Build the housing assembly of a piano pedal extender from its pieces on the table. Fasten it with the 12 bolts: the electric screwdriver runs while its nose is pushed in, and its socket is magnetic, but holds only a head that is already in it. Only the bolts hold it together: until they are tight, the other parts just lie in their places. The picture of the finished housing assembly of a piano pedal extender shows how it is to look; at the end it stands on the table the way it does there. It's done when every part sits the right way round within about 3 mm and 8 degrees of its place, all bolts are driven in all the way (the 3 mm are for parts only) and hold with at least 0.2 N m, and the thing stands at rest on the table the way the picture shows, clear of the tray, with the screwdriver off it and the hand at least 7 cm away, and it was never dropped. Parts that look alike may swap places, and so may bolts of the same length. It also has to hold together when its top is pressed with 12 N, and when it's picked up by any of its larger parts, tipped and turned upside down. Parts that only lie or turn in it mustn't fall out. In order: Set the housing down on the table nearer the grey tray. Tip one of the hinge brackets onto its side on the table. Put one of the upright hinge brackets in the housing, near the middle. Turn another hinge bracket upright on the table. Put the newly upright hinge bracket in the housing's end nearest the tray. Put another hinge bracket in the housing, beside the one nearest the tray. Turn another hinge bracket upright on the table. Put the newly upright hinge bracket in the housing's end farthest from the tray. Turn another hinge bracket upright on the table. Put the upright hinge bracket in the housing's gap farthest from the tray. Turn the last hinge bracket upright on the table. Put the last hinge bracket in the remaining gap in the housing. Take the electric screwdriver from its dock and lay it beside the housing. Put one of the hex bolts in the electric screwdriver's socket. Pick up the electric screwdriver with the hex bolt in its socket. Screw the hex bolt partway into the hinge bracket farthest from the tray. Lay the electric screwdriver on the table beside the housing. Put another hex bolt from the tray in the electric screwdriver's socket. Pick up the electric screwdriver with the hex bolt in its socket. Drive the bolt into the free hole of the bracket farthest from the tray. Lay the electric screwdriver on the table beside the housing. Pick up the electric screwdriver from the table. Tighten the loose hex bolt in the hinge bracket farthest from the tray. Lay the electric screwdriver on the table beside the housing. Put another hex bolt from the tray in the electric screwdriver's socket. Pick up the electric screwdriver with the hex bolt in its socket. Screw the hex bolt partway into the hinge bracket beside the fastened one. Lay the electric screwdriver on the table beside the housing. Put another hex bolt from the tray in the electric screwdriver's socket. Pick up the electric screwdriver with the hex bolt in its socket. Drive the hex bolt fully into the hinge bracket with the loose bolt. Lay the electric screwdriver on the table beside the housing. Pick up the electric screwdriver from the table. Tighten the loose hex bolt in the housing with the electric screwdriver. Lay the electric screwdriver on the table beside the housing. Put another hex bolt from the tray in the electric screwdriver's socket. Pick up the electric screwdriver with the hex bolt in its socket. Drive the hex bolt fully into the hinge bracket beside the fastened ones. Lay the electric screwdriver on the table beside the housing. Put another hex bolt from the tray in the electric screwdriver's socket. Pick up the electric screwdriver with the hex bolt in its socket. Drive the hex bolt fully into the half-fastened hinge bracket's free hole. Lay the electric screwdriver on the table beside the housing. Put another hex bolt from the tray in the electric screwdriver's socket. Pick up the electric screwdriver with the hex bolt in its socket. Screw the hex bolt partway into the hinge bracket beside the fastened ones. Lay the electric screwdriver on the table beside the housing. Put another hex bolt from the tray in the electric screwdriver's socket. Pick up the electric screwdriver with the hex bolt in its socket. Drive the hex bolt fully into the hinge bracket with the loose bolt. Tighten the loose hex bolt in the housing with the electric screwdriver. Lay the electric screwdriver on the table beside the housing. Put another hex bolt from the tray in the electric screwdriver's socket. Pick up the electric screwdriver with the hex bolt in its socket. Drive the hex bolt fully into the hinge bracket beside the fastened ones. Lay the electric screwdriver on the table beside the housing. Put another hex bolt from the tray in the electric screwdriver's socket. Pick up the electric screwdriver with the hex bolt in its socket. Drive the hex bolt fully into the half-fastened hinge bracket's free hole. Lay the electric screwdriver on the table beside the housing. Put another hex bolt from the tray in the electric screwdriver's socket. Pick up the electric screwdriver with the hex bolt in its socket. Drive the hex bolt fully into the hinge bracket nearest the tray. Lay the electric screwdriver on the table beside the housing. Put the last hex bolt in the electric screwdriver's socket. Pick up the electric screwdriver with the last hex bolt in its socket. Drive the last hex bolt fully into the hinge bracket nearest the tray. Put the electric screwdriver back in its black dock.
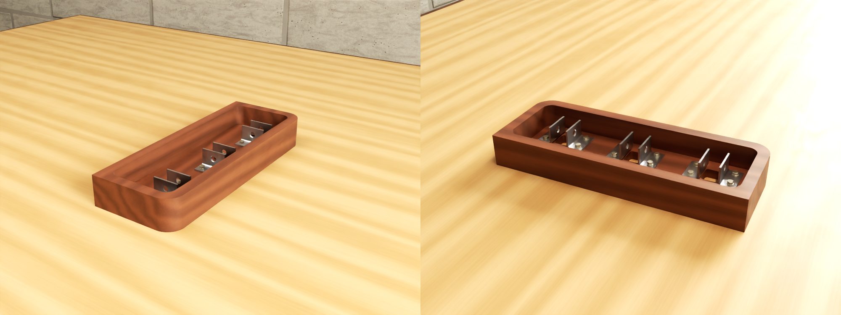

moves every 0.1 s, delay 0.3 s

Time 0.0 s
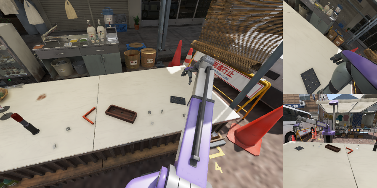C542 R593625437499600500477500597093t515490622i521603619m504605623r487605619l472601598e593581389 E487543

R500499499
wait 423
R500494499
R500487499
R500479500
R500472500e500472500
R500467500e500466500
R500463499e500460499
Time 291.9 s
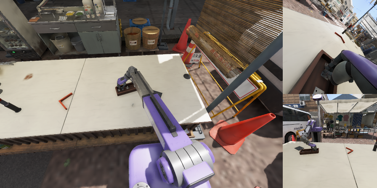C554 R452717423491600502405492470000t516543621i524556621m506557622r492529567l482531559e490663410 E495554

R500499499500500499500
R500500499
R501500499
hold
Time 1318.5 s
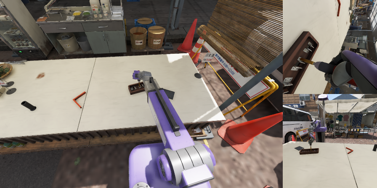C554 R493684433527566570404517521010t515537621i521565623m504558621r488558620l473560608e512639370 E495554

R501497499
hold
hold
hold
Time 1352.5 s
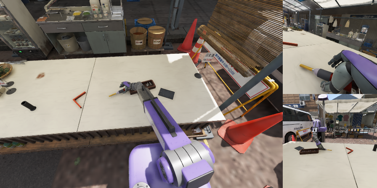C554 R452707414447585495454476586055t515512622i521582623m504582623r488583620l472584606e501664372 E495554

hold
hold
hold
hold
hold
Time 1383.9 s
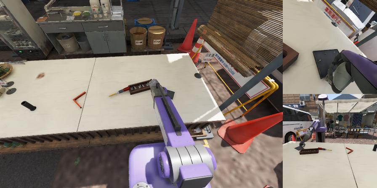C554 R547720408496600499596504527000t518543603i520554602m507533572r492529566l483531558e526660373 E495554

Rl501500502
Rr499500500
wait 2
R498496500r500500499
R492487499500498500500
R482480499500495500500
R469478498500492499500
R457481498500489499500
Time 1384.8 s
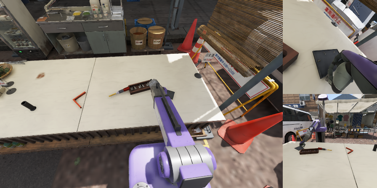C554 R546720407496600499596504527000t518543603i520554602m507533574r492530567l483531560e525660373 E495554

R449485497499486499500
R445488497499484499500
R443490498500483499500
R444493498500482499500
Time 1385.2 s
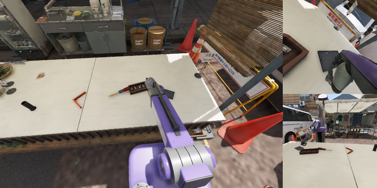C554 R536713407497600498593503535000t518543603i520554602m507533574r492530567l483531560e517654371 E495554

R445494498500481499500
R446495497500480499500
R447496496501480499500
R447497496501480499500
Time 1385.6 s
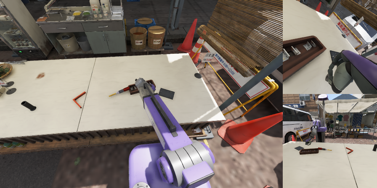C554 R515709406500600497584501555000t518543603i520554602m507533574r492530567l483531560e502651366 E495554

R447498496500480499500
R447498497500479499500
R448499497501479500500
R449499497501479500500
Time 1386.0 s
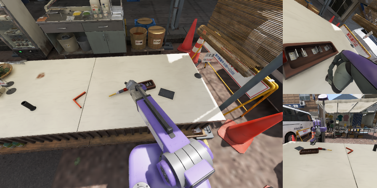C554 R494708405503600498567499574000t518543603i520554602m507533574r492530567l483531560e488651361 E495554

R450500495501480500500
R450500495501479499500
R449502495501479499500
R447503496501479500500
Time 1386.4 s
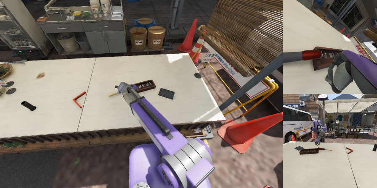C554 R474707404505600500544498590000t518543603i520554602m507533574r492530567l483531560e476651357 E495554

R445505496501480500500
R444506497502481500500
R443510497502481500500
R445513496501482500500
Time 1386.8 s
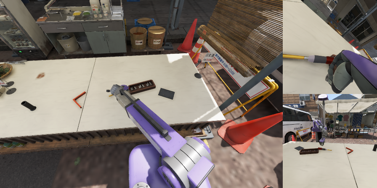C554 R455708402507600503519496598000t518543603i520554602m507533574r492530567l483531560e465652354 E495554

R446516495501484500500
R451518494501486501500
R458520495501489501500
R469521497501491501500
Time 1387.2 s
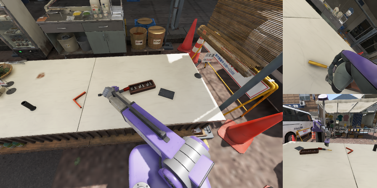C554 R433712401507600506494494600000t518543603i520554602m507533574r492530567l483531560e451656353 E495554

R482521500501494501500
R492518501
R498509501500499501500
R500502500
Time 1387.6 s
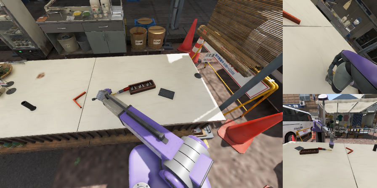C554 R417719400507599509479493597000t518543603i520554602m507533574r492530567l483531560e440663352 E495554

Ri500498499
hold
hold
hold
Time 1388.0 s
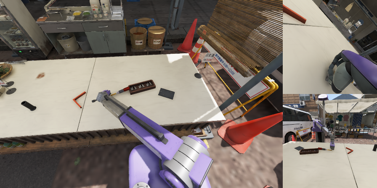C554 R414724400506599509476492597000t518543603i520554602m507533574r492530567l483531560e439667353 E495554

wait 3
R503500503
R505500508500499500500
R507501509
R506502505
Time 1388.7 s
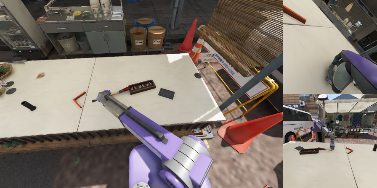C554 R414724400505599509476492597000t518543603i520554602m507533574r492530567l483531560e439667353 E495554

R504502501
R502500500
hold
hold
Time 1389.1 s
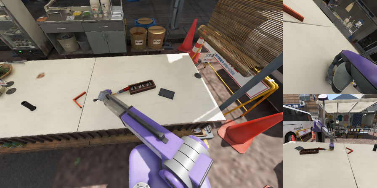C554 R416725403505599509475493597000t518543603i520554602m507533574r492530567l483531560e441668355 E495554

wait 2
R502499500
R503499500
R504499500
R503499500
R502499501
